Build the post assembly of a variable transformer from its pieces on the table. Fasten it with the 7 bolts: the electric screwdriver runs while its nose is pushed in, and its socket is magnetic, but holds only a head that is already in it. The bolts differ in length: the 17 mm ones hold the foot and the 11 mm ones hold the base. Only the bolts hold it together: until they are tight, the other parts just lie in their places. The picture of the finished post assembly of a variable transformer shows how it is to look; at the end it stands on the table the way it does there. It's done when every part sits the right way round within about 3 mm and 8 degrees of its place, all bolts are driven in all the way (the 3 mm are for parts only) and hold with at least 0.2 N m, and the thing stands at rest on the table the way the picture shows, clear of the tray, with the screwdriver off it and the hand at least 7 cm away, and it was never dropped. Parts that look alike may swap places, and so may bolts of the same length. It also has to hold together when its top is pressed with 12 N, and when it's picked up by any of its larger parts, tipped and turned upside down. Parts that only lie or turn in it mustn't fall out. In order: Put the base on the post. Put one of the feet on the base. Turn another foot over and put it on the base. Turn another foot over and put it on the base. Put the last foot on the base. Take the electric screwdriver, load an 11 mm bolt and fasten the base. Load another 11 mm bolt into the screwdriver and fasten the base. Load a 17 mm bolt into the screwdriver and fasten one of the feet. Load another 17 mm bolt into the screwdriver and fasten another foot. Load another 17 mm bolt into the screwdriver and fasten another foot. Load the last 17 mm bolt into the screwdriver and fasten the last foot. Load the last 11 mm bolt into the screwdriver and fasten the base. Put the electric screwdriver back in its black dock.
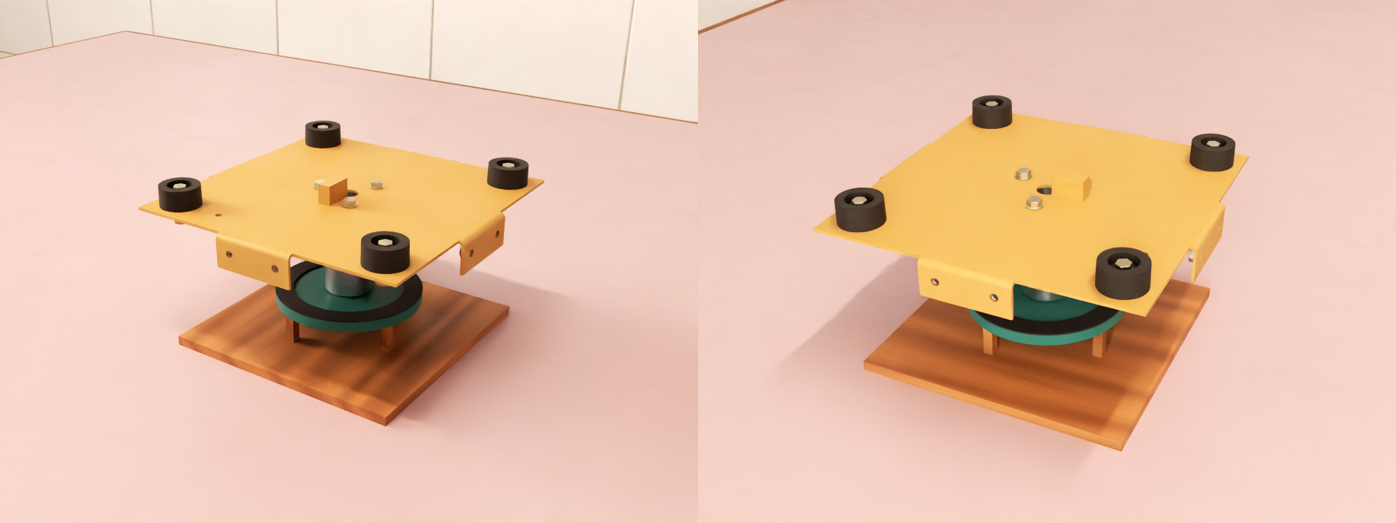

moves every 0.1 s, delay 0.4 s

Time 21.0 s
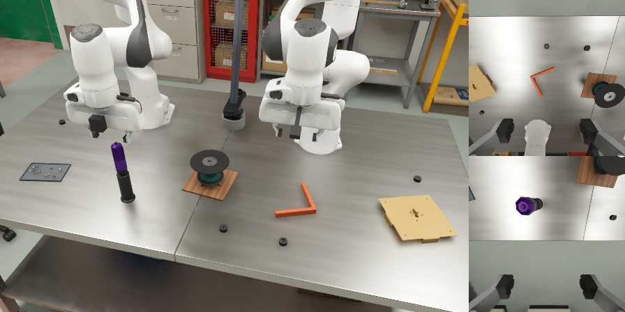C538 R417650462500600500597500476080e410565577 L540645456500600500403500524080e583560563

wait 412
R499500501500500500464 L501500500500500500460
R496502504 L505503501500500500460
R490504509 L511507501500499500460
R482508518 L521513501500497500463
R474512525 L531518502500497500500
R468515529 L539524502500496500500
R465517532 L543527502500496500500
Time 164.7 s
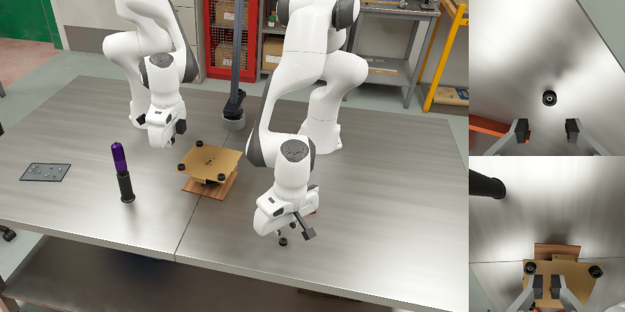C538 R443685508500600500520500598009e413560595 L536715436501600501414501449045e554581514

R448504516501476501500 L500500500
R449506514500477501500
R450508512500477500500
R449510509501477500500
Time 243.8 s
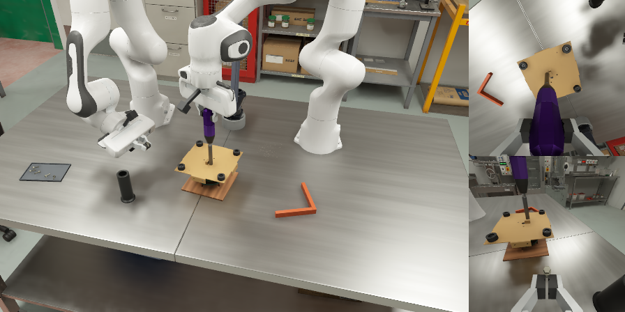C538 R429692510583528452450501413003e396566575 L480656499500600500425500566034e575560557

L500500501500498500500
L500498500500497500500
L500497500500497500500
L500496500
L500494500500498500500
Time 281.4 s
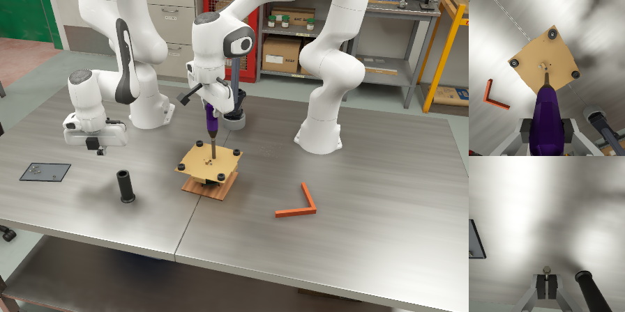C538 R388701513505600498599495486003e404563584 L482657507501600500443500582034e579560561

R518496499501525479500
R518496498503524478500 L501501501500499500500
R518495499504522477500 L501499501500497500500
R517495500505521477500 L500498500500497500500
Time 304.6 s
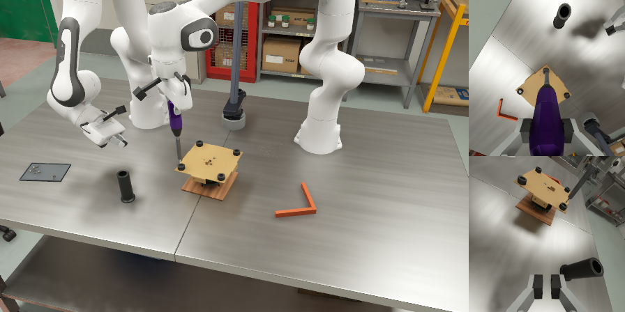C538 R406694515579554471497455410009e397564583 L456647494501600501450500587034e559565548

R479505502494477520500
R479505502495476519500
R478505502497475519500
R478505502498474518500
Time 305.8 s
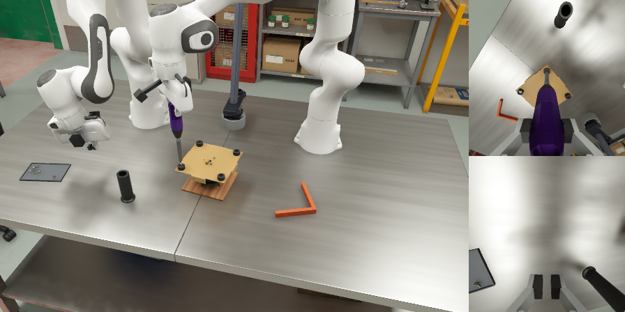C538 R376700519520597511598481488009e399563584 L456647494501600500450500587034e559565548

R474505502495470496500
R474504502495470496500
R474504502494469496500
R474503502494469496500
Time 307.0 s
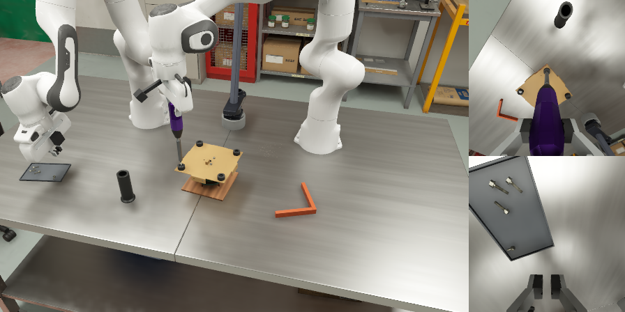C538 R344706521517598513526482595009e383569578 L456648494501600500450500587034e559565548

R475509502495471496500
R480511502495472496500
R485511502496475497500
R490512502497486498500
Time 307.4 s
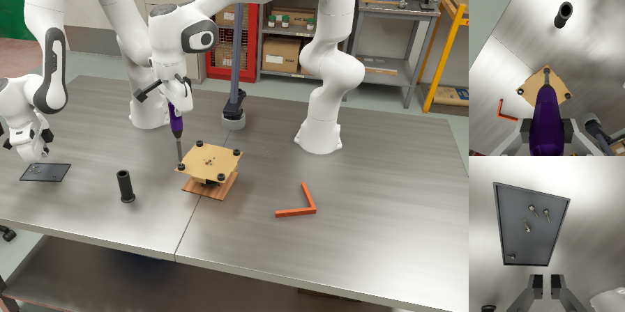C538 R331709523516598514473491596009e373573578 L456648494501600500450500587034e559565548

R495512500499496500500
R497508500
hold
R499500500
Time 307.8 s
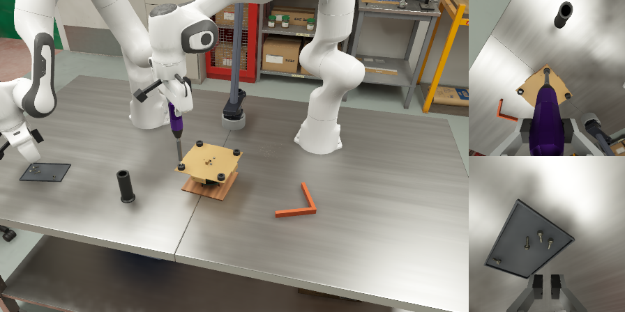C538 R323713524516598513440499580009e367577578 L456648494501600500450500587034e559565548

hold
hold
hold
hold
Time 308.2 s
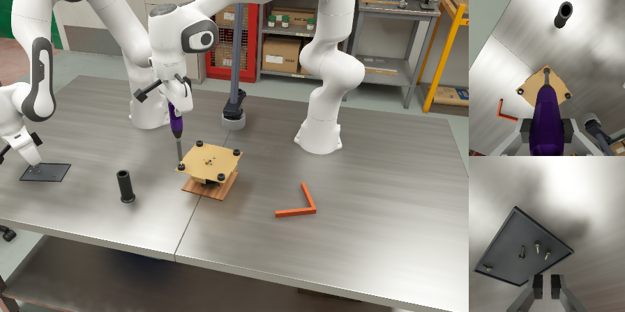C538 R322716523516598513437500578009e364579577 L456648494501600500450500587034e559565548

hold
hold
hold
hold
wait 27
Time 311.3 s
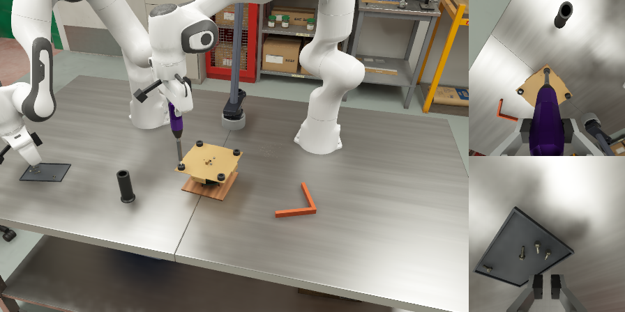C538 R322716523516598513437500578009e364579577 L456648494501600500450500587034e559565548

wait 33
R500502500
R500505499 L499500500
R501510500 L499501499
R501513501 L500501500
R500511501 L500501500
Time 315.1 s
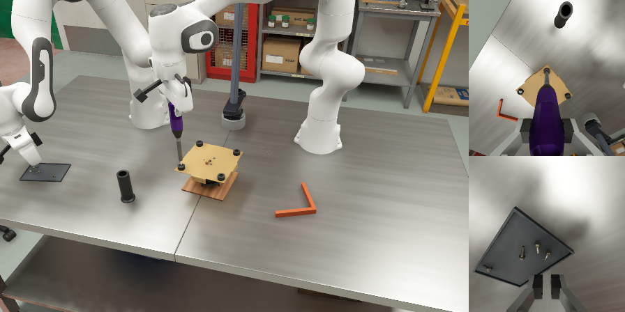C538 R322716523516598513437500578009e364579577 L456648494501600500450500587034e559565548

R499508499 L500501500
R500505499 L500501500
R500503500 L501500500
R500502500 L501500500
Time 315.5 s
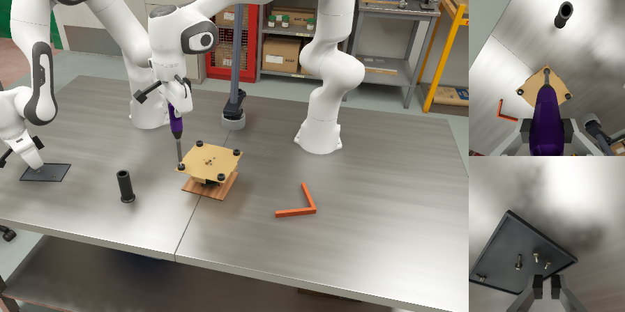C538 R322721524516598513437500578009e362581576 L456648494501600500450500587034e559565547

R500502500 L500500500
L500500500
R500500499500500500491 L500501501
hold
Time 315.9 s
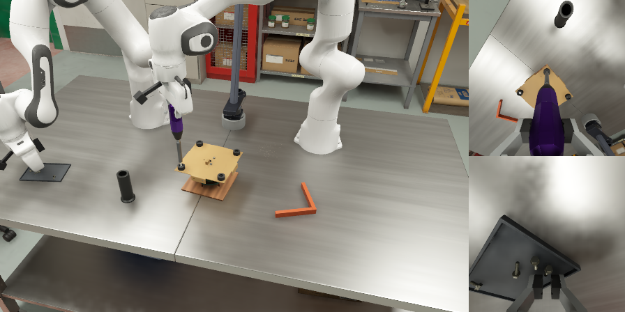C538 R322723524516598513437500578009e361582575 L456649494501600500450500587034e559565547

L500501500
L499501500
hold
L500500500
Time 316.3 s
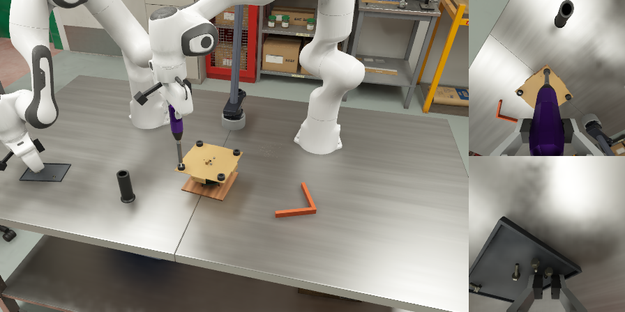C538 R322723523516598513437500578007e361583575 L456650494501600500450500587034e558565547

L500501500
hold
hold
hold
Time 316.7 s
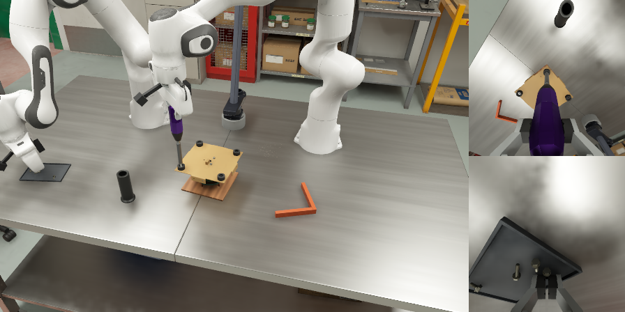C538 R322723523516598513437500578003e361583575 L456650494501600500450500587034e558565547

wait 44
L500500500
L500501499
L500502499
L500501500
L500501501
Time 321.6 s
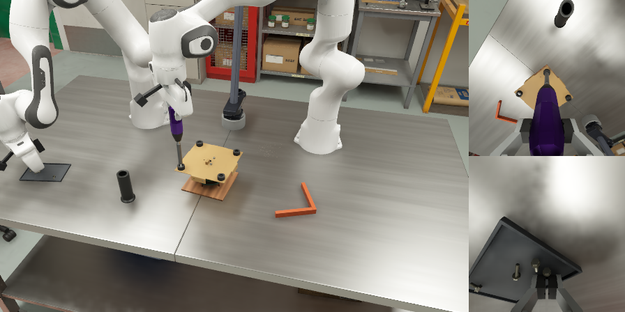C538 R322723523516598513437500578003e361583575 L456651494501600500450500587034e558565547

L500500500
L500500499
hold
L501500500
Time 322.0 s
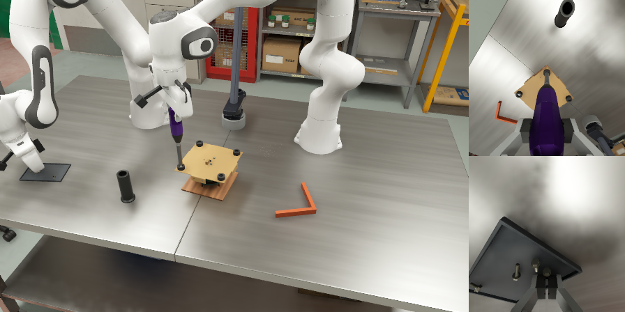C538 R322723523516598513437500578003e361583575 L456652494501600500450500587034e558565547

hold
L501499501
L500499501
hold
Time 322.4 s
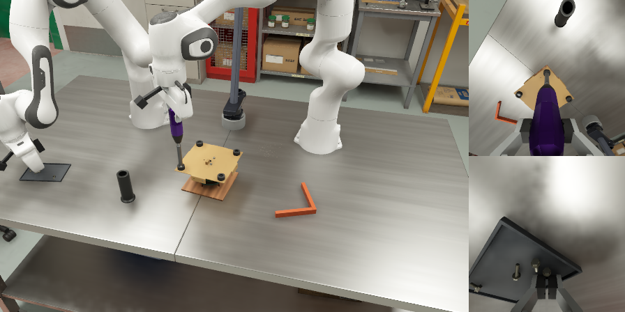C538 R322723523516598513437500578003e361583575 L456652494501600501450500587034e557565546

L499499501
L499500501
hold
L499500500
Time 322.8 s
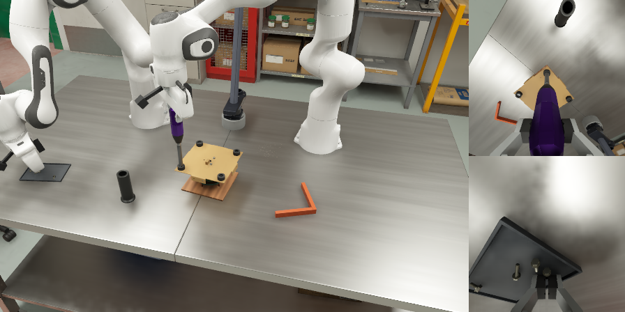C538 R322723523516598513437500578003e361583575 L456652494500600500450500587034e558565547

L500500499
hold
L501500500
hold
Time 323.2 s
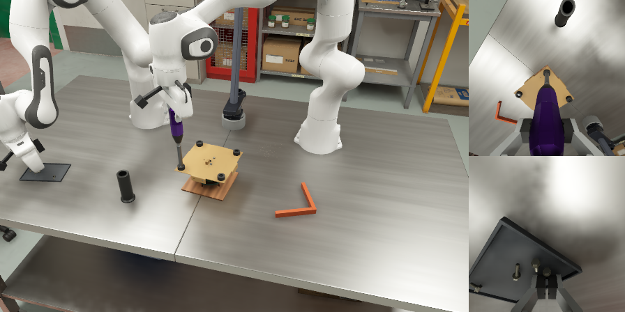C538 R322723523516598513437500578003e361583575 L456652494501600500450501587034e558565547

hold
hold
hold
hold
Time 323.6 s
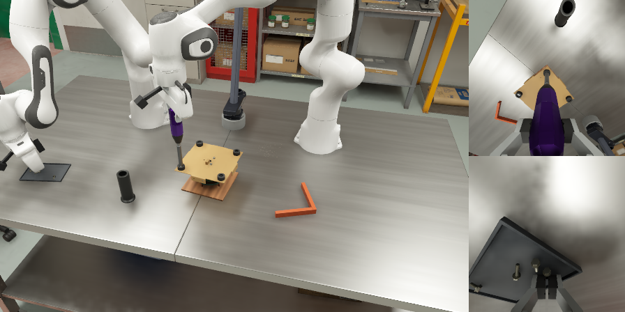C538 R322723523516598513437500578003e361583575 L456652494501600500450500587034e558565547

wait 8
R500498500 L500501500
R500492500 L500502500
R501484500500502500500 L500503500
R503476499501506500500 L500504500
R508475499502512501500
R515481499504521503500 L501504500
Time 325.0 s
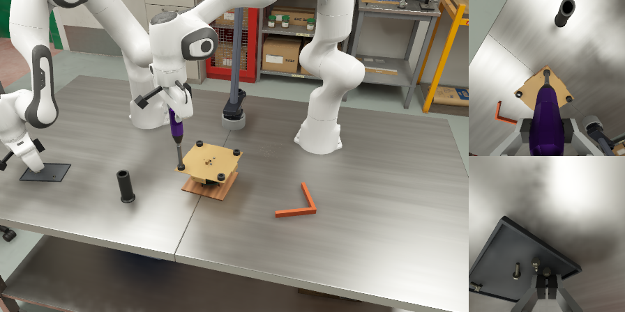C538 R322722523516598513437500578003e361583575 L456652494501600500450500587034e558565547

R521489499505527504500
R526492499505529504500
R528493499505530503500 L500503500
R527494498505529503500 L500504500
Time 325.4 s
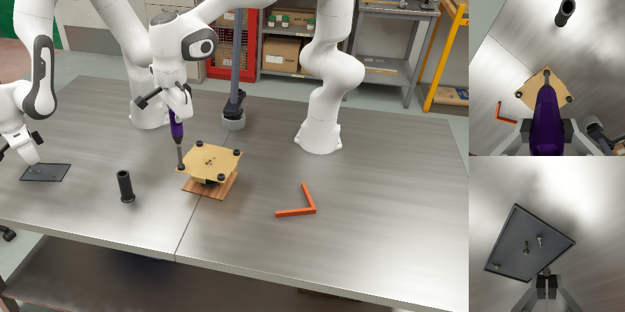C538 R324713523516598513449497586003e366577578 L456653494501600500450500587034e557565547

R525495498505529504500
R525495497505530504500 L500504500
R525495497505530504500
R525496498506530503500
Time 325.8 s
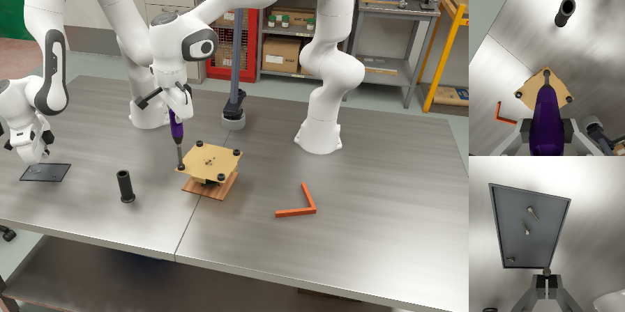C538 R336709523516598513492488599003e375572578 L456653494501600500450500587034e558565547

R525496497505529504500
R526495497505529504500 L500504500
R526494498505530504500
R525494498505530503500 L501504500
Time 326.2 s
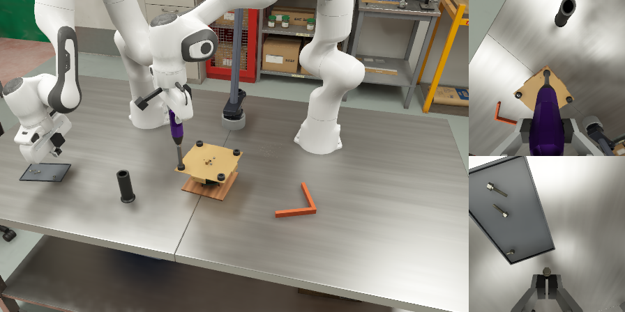C538 R346707521516598513538482591003e382569578 L456654494501600500450500587034e557566546

R525495498505530503500
R525495498505530504500
R526496498505530504500 L500504500
R525494497505529504500
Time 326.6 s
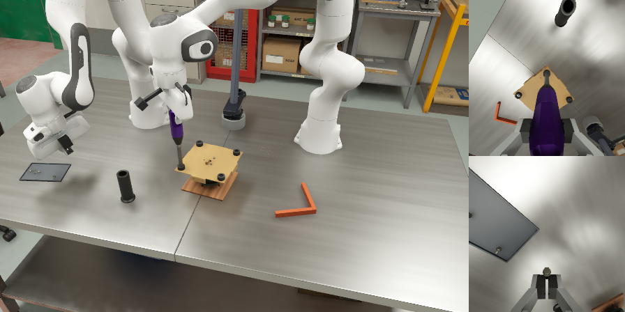C538 R358705521516598513576479562003e389567579 L456654494501600500450500587034e557566546

R525494498505529503500
R524494498505530503500
R525496498504530502500 L500504501
R525495497501529498500
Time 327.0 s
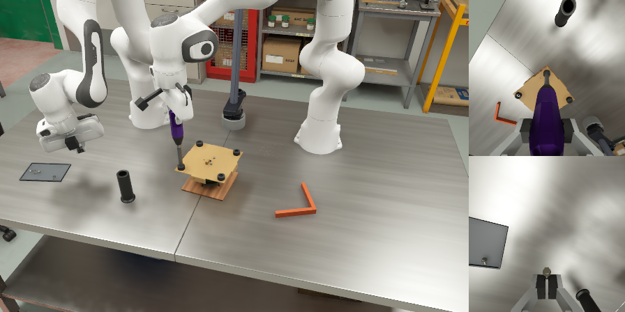C538 R369703520516598513596482520003e395565581 L456654494501600500450500587034e557566546

R524496498499528495500 L500504500
R522496498497527492500
R522496498496527489500 L501504500
R522495497497527488500
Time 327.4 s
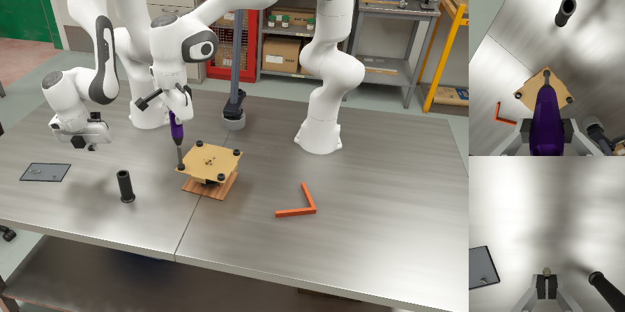C538 R381700519519598510594485469003e401563585 L456654494501600500450500587034e557566546

R523495497498526487500 L500504500
R523494497499526486500
R522494497500525484500
R522495497501524483500
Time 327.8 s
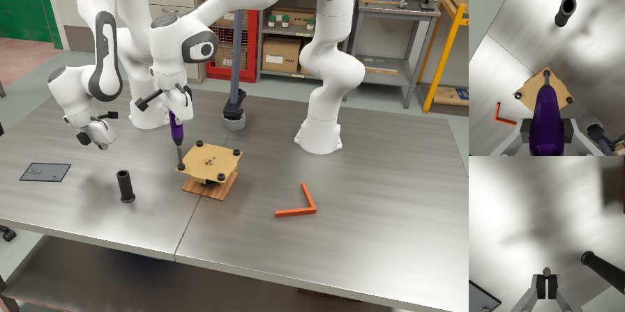C538 R389699518532595496573472438003e404562587 L456655494501600500450500587034e557566546

R522495497502524482500
R522494496503523481500
R522494496504521480500
R522495497505520479500
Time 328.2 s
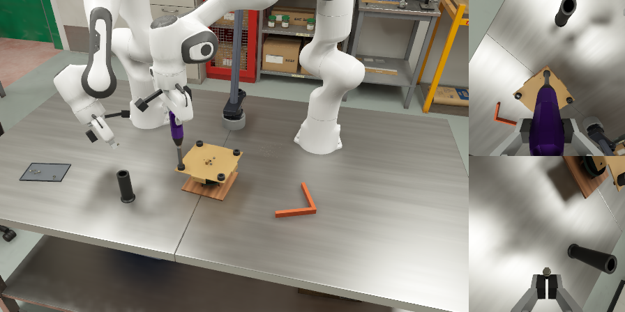C538 R401696516549584478531459414003e407561591 L456655494501600500450500587034e557566546

R524495497506519478500 L500502500500499500500
R526495496506518478500 L501499500500498500500
R526495496507517477500 L501497500500497500500
R525496496508516476500 L500497500
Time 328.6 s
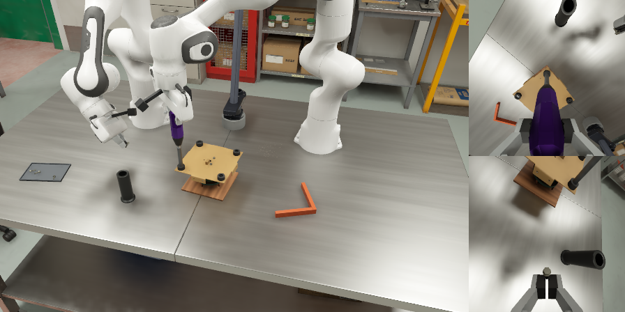C538 R409694515560572465494460408003e408561591 L456655494501600500450500587034e557566546

R522498496507514476500 L500495500500498500500
R520499495506511478500 L500493500500498500500
R517500494505507484500 L500489499500498500500
R514502493503503492500 L499487499
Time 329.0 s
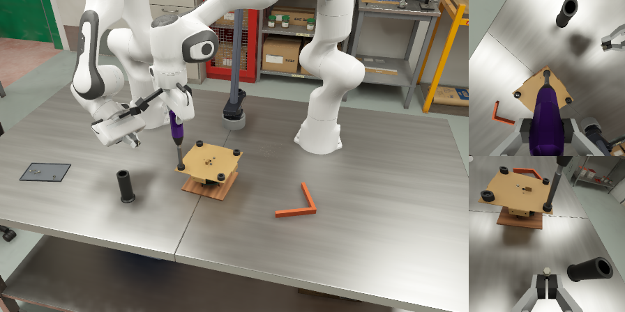C538 R421692513571552452454482413003e407561588 L456654494501600500447500585034e557565546

R510503495 L499485500
R505502498 L500484500
L500485500
L500488500
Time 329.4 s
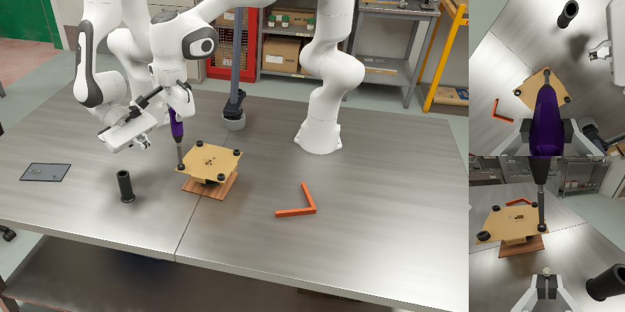C538 R428692510575539446442500419003e404563583 L456651494500600500445500584034e558565547

L500492501
hold
R500500500500501500500
hold
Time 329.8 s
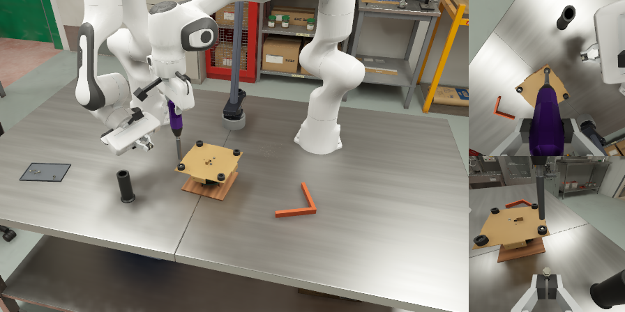C538 R430692509575538446442500419003e404563581 L456645494500600500445500584034e559565548

hold
hold
hold
hold
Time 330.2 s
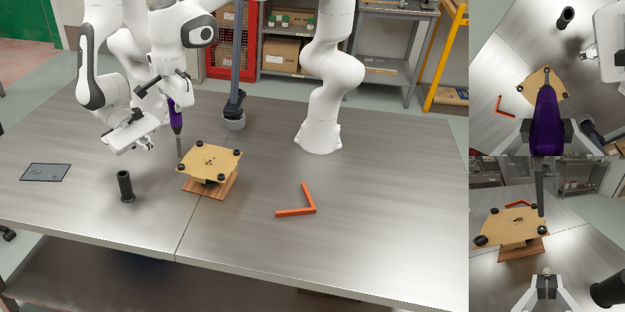C538 R430692509575538446441500419003e404563581 L456644494500600500445500584034e560564548

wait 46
L497498502500498500500
L494496504500495500500
L488493508500492500500
L481489511500488500500
L474487516500483500500
L469485519500479500500
L467485520500479500500
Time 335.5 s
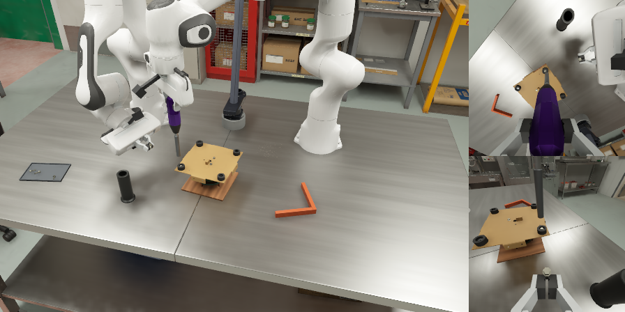C538 R430692509575538446441500419003e404563581 L454643495500600500441500581034e559565548

L467488519500480500500
L472495516500481500500
L479502512500484500500
L488507506500491501500
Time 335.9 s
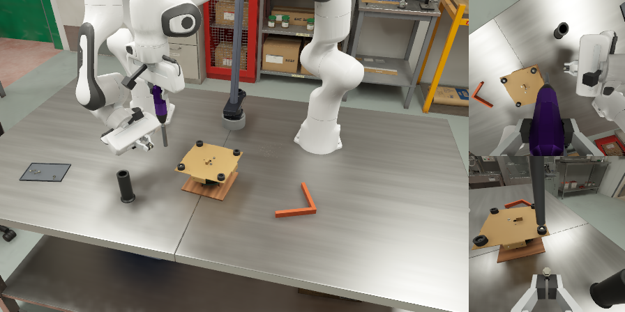C538 R430692509575538446441500419003e404563581 L442638502500600500421500561034e554567547

L495508503500497501500
L499505501
hold
hold
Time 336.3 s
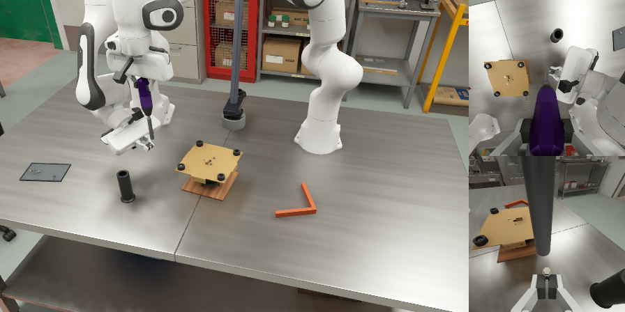C538 R430692509575538446441500419003e404563581 L432637508501600500408501538034e546571546

hold
hold
hold
hold
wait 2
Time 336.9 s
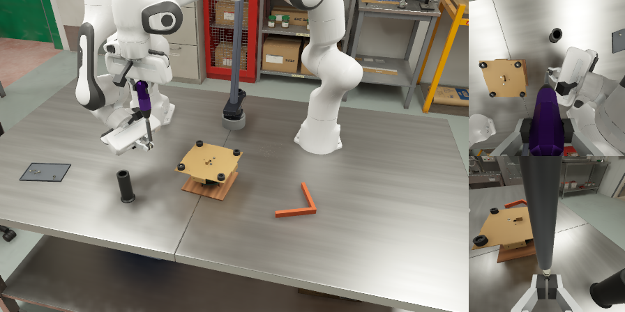C538 R430692509575538446441500419003e404563581 L431639509500600500407500537034e545571545

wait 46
L499500500
L498502499
L498503499
hold
L500501500
L500502500
L500502500
L501501500
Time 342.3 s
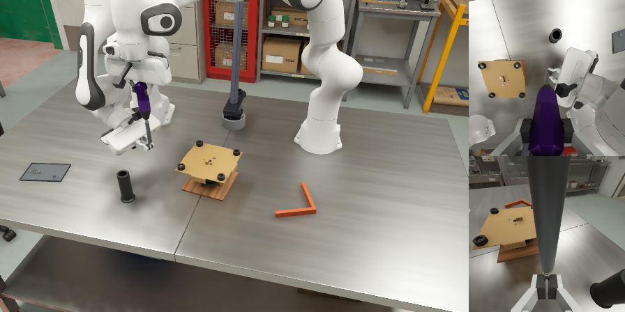C538 R430692509575538446441500419003e404563581 L430640508500600500407500537034e544572545

L501501501
hold
L499500500
L499500500
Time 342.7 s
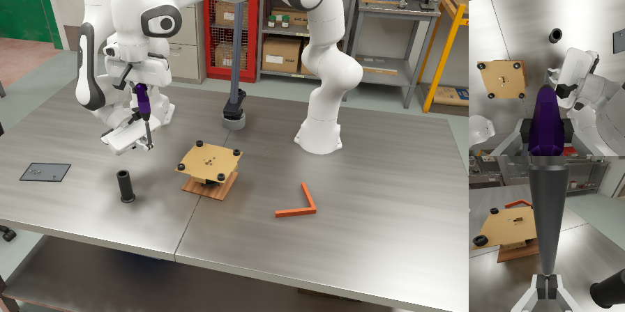C538 R430692509575538446441500419003e404563581 L430641508500600500407500537034e544572545

L500501500
L500501500
hold
L500500499
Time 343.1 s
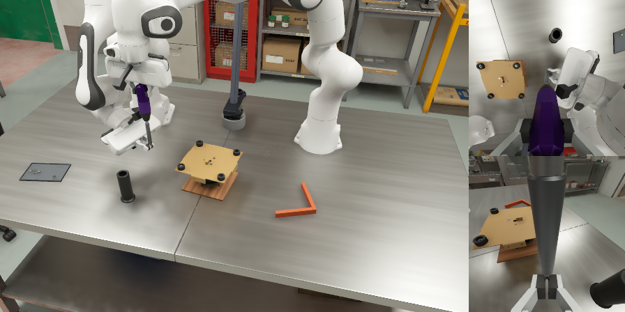C538 R430692509575538446441500419003e404563581 L430642509500600500407500537034e544572545

L501500499
hold
L501499500
L501499501
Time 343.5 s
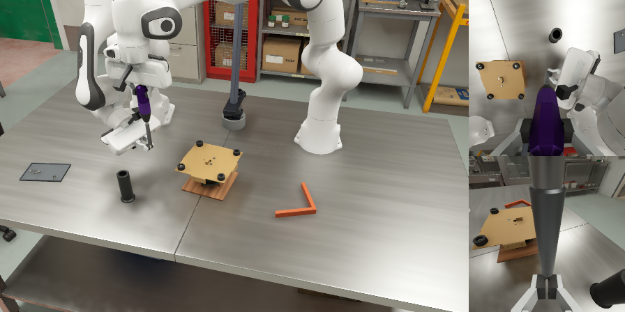C538 R430692509575538446441500419003e404563581 L430642508500600500407500538034e544572545

L500500502
hold
L498500501
hold
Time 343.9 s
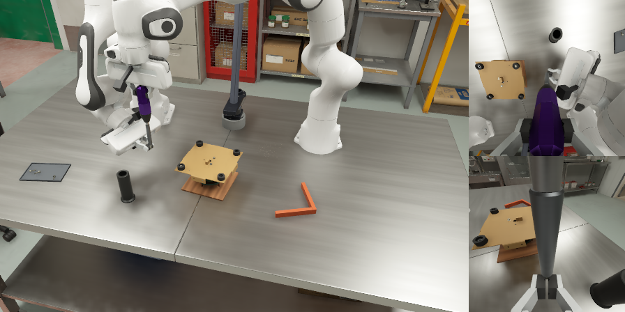C538 R430692509575538446441500419003e404563581 L431643508500600500407500537034e544572545

L499499500
L500499499
hold
hold
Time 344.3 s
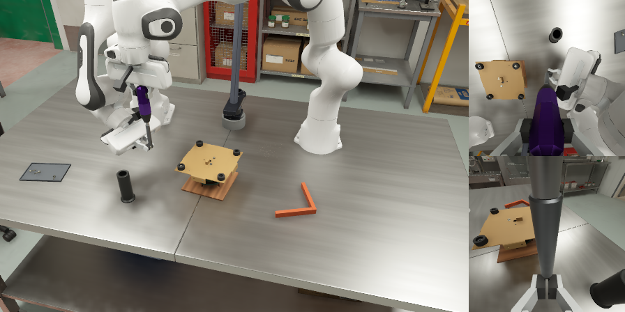C538 R430692509575538446441500419003e404563581 L430643509500600500407501537034e544572545

L501500500
hold
R500499500
hold
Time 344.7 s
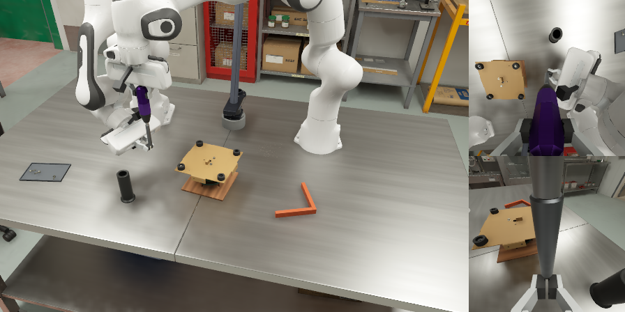C538 R430692509575538446441500419003e404563581 L430643509500600500407500537034e543572545

hold
hold
hold
hold
